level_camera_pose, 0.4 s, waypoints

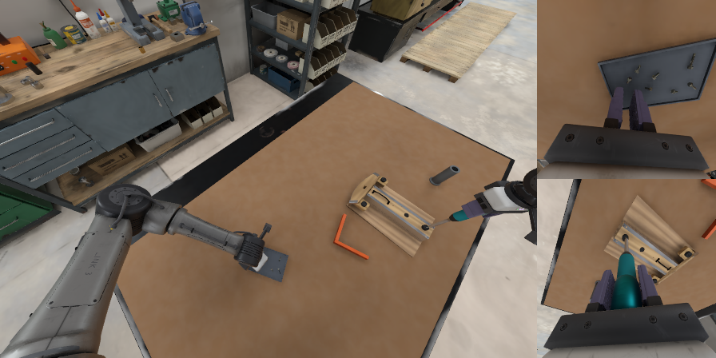R 604 495 182, 0 100 1, -100 0 -1, 34. L -53 719 81, 0 100 0, 76 0 -65, 14. Base. Head 0 60. Camera 753, 0 87 50, 100 0 0
R651624295500600501400500499034 L487680270500600500576500435014 B500500500 E500500

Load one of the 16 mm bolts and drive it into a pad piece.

R652625296500600501400500499000
